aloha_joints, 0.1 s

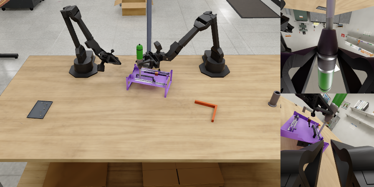R joints 83 -12 167 -141 66 -51, 209 -198 145, 66 75 -8, 64 -50 58, 15. L joints 66 19 111 0 -43 0, 296 -68 207, 40 -92 5, 92 40 1, 36. Camera 1519 -42 956, -78 -1 -63, -1 100 -1
[1.156, 0.339, 1.938, -0.008, -0.756, -0.002, 0.55, 1.456, -0.206, 2.920, -2.465, 1.149, -0.891, 0.23]

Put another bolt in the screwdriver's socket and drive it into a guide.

[1.156, 0.342, 1.938, -0.007, -0.754, -0.002, 0.40, 1.456, -0.206, 2.920, -2.465, 1.149, -0.891, 0.23]
